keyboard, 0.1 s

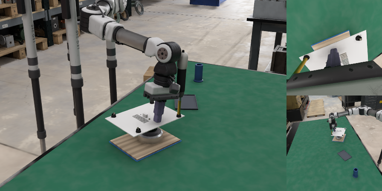R 43 557 1078, -15 98 -9, -84 -17 -52, 0. Base. Camera 670, 0 40 92, 100 1 0

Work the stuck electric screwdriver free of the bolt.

-
